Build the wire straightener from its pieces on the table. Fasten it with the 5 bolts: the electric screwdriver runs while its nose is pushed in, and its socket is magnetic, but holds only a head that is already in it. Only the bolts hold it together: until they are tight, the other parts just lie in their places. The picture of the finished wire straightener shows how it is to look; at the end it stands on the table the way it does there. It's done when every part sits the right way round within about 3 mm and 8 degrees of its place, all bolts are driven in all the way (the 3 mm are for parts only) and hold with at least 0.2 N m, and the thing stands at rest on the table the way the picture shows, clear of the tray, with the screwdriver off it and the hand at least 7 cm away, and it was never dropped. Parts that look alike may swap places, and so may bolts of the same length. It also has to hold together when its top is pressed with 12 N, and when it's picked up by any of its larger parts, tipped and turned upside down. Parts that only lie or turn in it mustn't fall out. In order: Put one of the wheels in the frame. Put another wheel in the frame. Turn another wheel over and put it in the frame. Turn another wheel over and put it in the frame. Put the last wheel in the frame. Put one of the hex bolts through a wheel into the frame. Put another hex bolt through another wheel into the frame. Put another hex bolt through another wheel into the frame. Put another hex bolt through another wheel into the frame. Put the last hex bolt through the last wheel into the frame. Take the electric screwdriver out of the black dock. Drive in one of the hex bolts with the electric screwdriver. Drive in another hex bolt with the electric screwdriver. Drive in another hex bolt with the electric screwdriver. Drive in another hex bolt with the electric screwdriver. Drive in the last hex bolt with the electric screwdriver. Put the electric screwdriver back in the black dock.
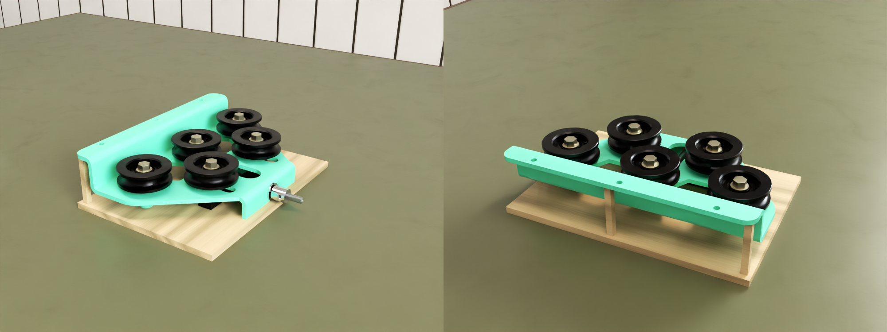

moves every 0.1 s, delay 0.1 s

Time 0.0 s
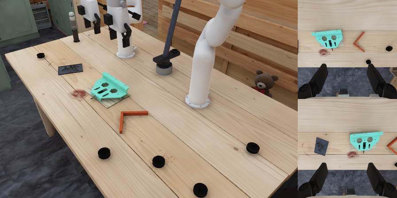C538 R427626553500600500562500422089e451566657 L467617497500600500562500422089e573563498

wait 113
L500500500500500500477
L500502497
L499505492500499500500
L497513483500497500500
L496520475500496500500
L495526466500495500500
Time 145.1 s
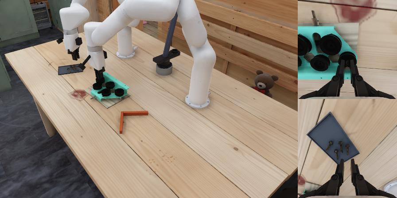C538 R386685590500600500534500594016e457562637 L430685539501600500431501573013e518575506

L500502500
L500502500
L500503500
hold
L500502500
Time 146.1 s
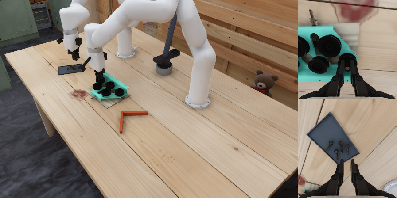C538 R386685590500600500534500594016e457562637 L430687539501600500431501573013e517576506

hold
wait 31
R500501500
R501506500499499497500
R501513500498499493500
R501520500498499491500
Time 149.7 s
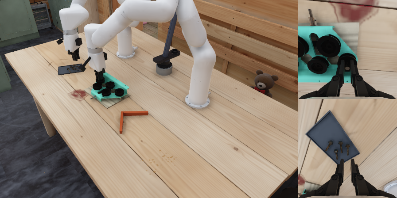C538 R386687590503600499533500594016e456562636 L430687539501600500431501573013e517576506

R500524501497499491500
R501523500
R499518500499500498500
R500512499
R500508500
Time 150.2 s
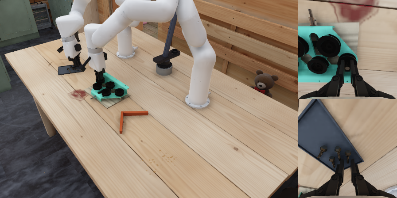C538 R386697590514599496532499595015e446563625 L430687539501600500431501573013e517576506

R501506501
hold
hold
hold
hold
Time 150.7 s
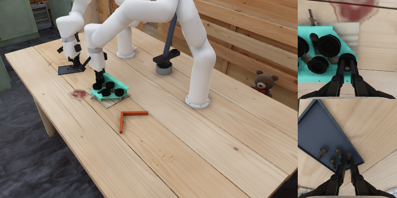C538 R386697590513599495532500595014e445563625 L430687539501600500431501573013e517576506

hold
R500495500
R500490500
R500480500
R500473501
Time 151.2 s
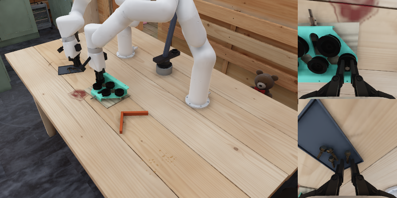C538 R387696590514599496532499595016e446563626 L430687539501600500431501573013e517576506

R499473501
R500481501
R500491501
R500496500
hold
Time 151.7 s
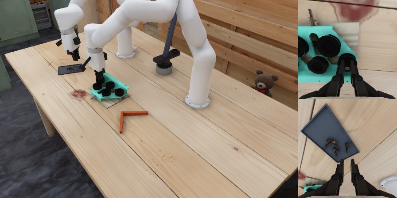C538 R386686591513599496532500595016e453562634 L430687539501600500431501573013e517576506

hold
hold
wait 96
R499502500
R499507500
R499513500
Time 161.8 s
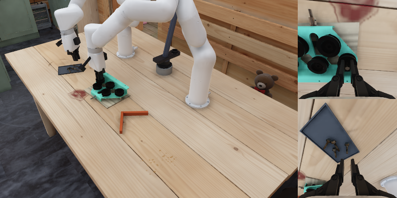C538 R386687591513599496532499595016e452562633 L430687539501600500431501573013e517576506

R499519500500501500500
R498521500
R499519499
R500514499
R500510499
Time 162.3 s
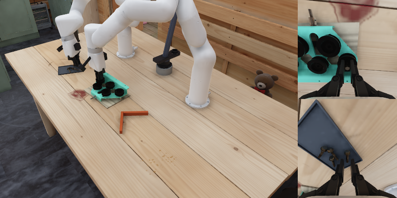C538 R386695591514599496533499594016e446563626 L430687539501600500431501573013e517576506

R500506500
R500503500
hold
hold
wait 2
R500500500499500500484
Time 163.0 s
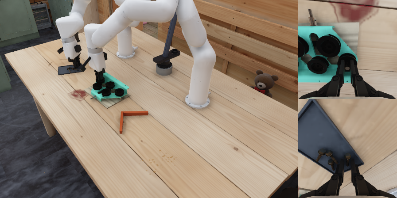C538 R386698591513599496533499594016e444563624 L430687539501600500431501573013e517576506

hold
R500500500500500500500
hold
hold
hold
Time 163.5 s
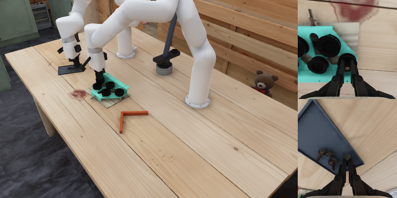C538 R386698590513599495533500594005e444563624 L430687539501600500431501573013e517576506

hold
hold
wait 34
L500500500500500500514
L500500500500500500511
hold
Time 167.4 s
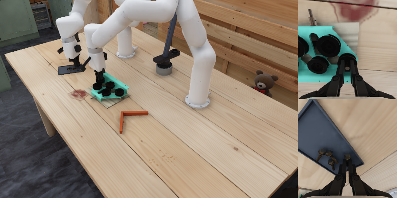C538 R386698590513599495533500594005e444563624 L430687539501600500431501573013e517576506

hold
R500498500 L500498500
R501492500 L500493500
R501486500498496500500 L498484501502500502500
R500482499495485499500 L496473502507501506500
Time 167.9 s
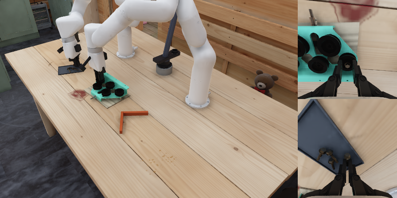C538 R386697590513599495533500594005e445563625 L430686539501600500432501573024e517576506

R500481499492476498500 L492466504512502510503
R500480496489470499500 L485459507516503514503
R503482496487468499500 L478459512519504516503
R504483494486466500500 L470462515519503517496
R504484493486467501500 L467472516517503515500
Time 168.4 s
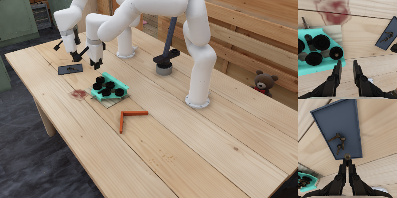C538 R387687589518597487491515598005e451562632 L424668543482596522437472573028e528569502

R505485490485467502500e503500510 L468484517514503512500
R505486489485468502500 L474496512510501509500
R507488487484468503500 L484505510
R508489485483467505500 L492507507502500502500
R508490485483468505500 L497505503
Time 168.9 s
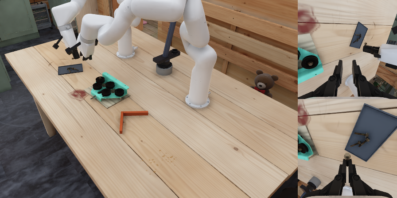C538 R390680584526593474438537570005e453562636 L410661550467584542447446566023e523572498

R507490485483469506500
R507490484482469507500
R509490483482470508500
R509489483481470509500
R509490483480470509500 L500500500
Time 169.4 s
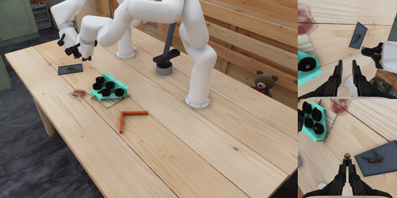C538 R394675576533587463409540513005e453562638 L410663551466584542448446566023e522573498

R508490483480471510500
R509491483480472511500
R508492484479473512500
R509496484481475511500
R511502483485482508500
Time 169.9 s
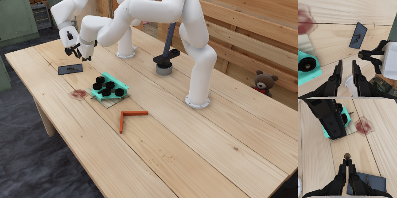C538 R398670567539578452412516454005e452562638 L410662551466584542448446566023e522573498

R511506483490489505500
R510509488496495502500
R506507493
R504505497
hold
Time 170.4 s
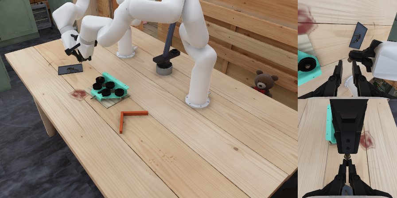C538 R403672560542574448422500437005e450562634 L410663551466584542448446566023e522573498

R500500500
hold
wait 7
L498503502
L496505504
L495508506
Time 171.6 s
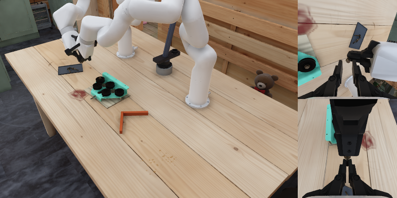C538 R403673560542574448422500437005e450562633 L409663551466584542448446566023e521573498

L494509507
L495510507
L496508505
L497503503
hold
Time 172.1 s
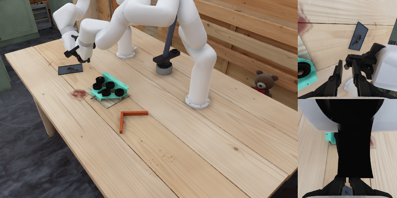C538 R403673559542574448422500437005e450562633 L407667554467584542448446566023e517576499

hold
L501500500500500500477
hold
hold
hold
hold
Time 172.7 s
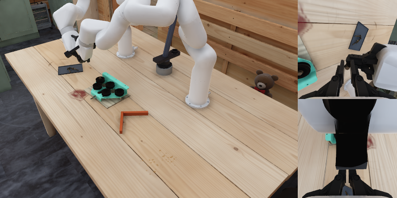C538 R403673560542574448422500437005e450562634 L407668554466584542447446566014e517576499

hold
hold
hold
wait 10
R501501500500500500514
hold
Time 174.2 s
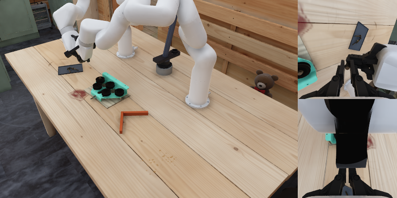C538 R403672560542574448422500437005e450562634 L407667554467584542447446566013e517576499

hold
L500502499
R499499500
R497497501 L502498498
R495493504 L504493496499500500500
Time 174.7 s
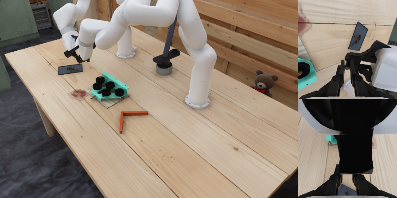C538 R403673560542574448422501437020e450562634 L407667554466584542448446566013e517576499

R488486511503501503500 L510491489494498498500
R480479519507502506496 L519494482486496494500
R469485525512503509500 L528500473479495492500
R461504529518504512500 L534507466476494492500
R458520528520504513500 L537511459475493492500
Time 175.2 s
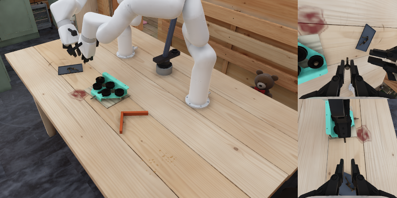C538 R397666565537580452421500439017e454562640 L412665549469590530443457570013e525571504

R458527525518504513500 L538510460474493492500
R465531520515504511500 L532513467478494493500
R473532514512503509500 L524519476483495495500
R483529509508502507500 L515522484489497497500
R494523505 L506518496
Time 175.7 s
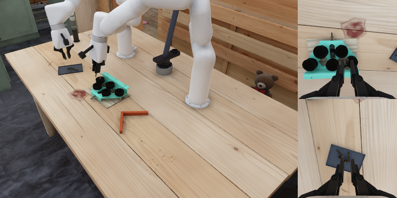C538 R377677578516596476416501445016e448562629 L429670530479597489432494573013e533567508

R499514503 L501512500
R501507501
hold
hold
L500500500
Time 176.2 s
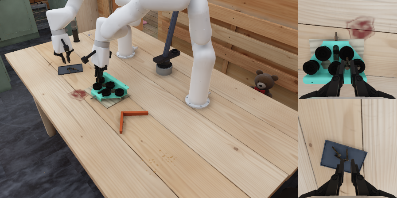C538 R374685580512597481416500446016e445563625 L432677528481596482431500572013e531568509

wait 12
L499502498
L498505496500500499500
L497508494
L497508494
L499508496
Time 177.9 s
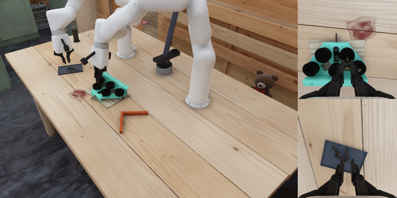C538 R374686580512597481416500446016e445563625 L431678527482597482431500572013e529569508

L499507498
hold
L500501500
hold
hold
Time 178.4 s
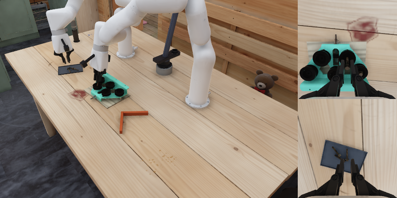C538 R374686580512597481416500446016e445563625 L431681526482597482431500572013e528570508

hold
hold
L500501500
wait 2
L500501500
hold
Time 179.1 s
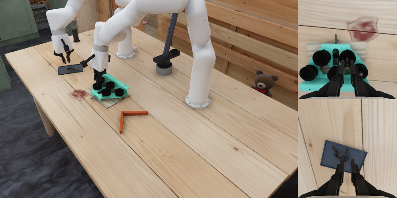C538 R374686580512597481416500446016e445563625 L431682526482597482431500572013e528570508

L501501500
hold
L501501500
L501501501
hold
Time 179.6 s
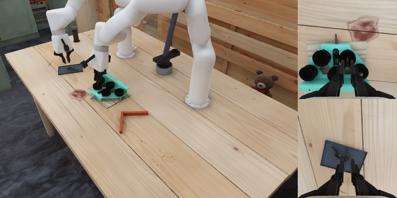C538 R374686580512597481416500446016e445563625 L431682526482597482431500572013e528570508

L501501501500500499500
L501501501
L500501500502500498500
L499501498505500495500
L497500496507500493500
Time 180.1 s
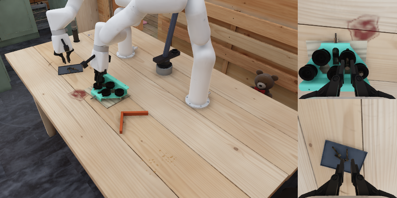C538 R374686580512597481416500446016e445563625 L431682526483597483431500572013e527570508

L496500497508500492500
L495500497509500491500
L496501496509500490500
L497500496508500493500
L499501499
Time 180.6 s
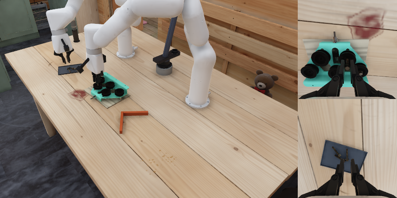C538 R375686580512597481416500446016e445563625 L429683524498600497431501572013e522573504

hold
hold
hold
hold
hold
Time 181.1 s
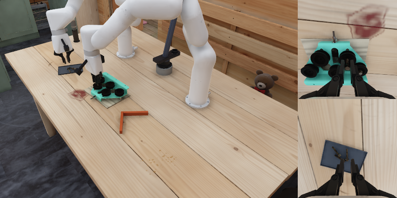C538 R374686580512597481416500446016e445563625 L429683524500600501431500572013e521573503

hold
hold
hold
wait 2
L500500500500500499500
hold
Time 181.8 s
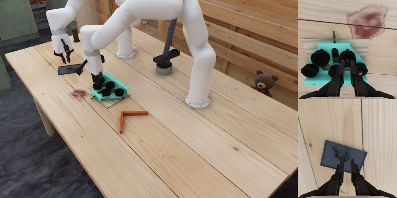C538 R374686580512597481416500446016e445563625 L429683524500600501431500572013e521573503

hold
hold
hold
hold
L499500499
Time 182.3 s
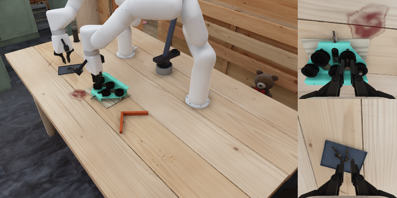C538 R374686580512597481416500446016e445563625 L429683524501600501431500572013e521574503

L499502499
L499504499
L500505499
L500504499
L500504499
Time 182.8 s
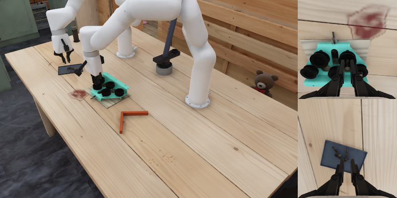C538 R374686580512597481416500446016e445563625 L429684524501600501431500572013e520574503

L500505499
L500504500
hold
L500501500
L500502500
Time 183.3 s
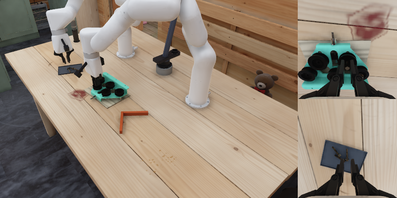C538 R374686580512597481416500446016e445563625 L429686524501600501431500572013e519575503

hold
L500502500
L499502500
hold
L500500500
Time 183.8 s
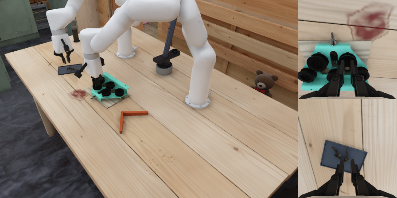C538 R374686580512597481416500446016e445563625 L429687524501600501431500572013e518575503

hold
hold
hold
hold
hold
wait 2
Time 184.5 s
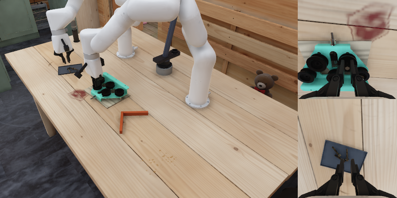C538 R374686580512597481416500446016e445563625 L429687524501600501431500572013e518575503

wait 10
R501502499
R503505496
R506511492
R507518489
R508522490500499499500
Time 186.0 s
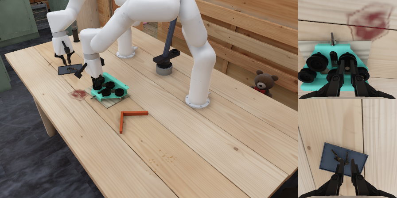C538 R376688578512597481416500446016e445564623 L429687524501600501431500572013e518575503

R505521494
R501517497500500500500
R500512500e497504487
R500507500
hold
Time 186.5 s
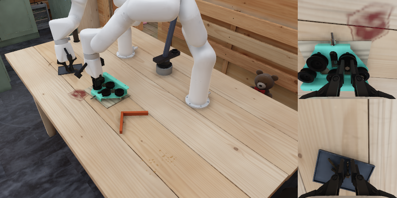C538 R378698576513597481416501446016e441566614 L429687524501600501431500572013e518575503

R500502500
hold
hold
hold
R500499500500500500484
hold
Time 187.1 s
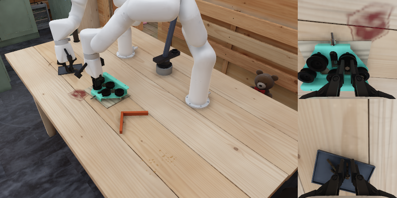C538 R378698575513597481416500446016e441567613 L429687524501600501431500572013e518575503

hold
hold
hold
hold
hold
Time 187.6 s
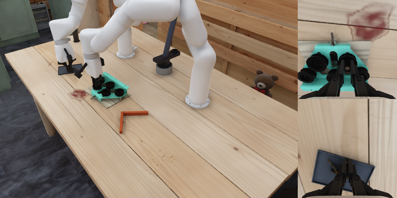C538 R378698575513597481416500446005e441567613 L429687524501600501431500572013e518575503

hold
hold
hold
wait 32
L500500500500500500515
L500500500500500500511
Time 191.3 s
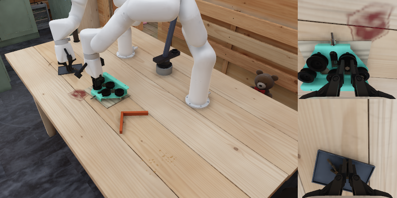C538 R378698575513597481416500446005e441567613 L429687524501600501431500572013e518575503

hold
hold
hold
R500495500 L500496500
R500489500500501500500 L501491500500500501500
